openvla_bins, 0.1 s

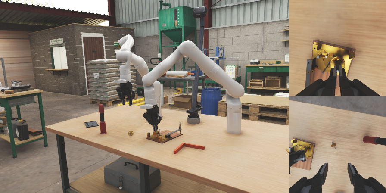R -121 38 1558, 5 98 17, -86 -5 51, 49. L 67 197 1495, 16 98 13, -82 5 57, 5. Camera 1297, -5 -98 -18

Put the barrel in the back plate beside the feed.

128 128 128 128 128 128 146 128 128 129 128 128 128 1
